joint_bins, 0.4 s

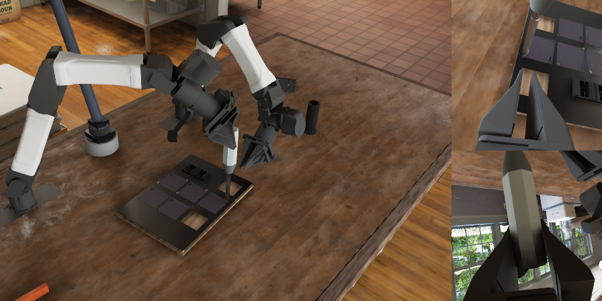R joints 43 24 67 36 90 -1, 455 69 214, 57 54 -62, -69 72 -1, 34. L joints -2 23 114 30 31 105, 440 148 88, 15 -85 -51, -98 -18 0, 12. Camera 1034 -653 883, -51 62 -60, 75 66 4

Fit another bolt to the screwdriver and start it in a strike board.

128 128 130 126 128 128 81 128 128 128 128 128 128 40
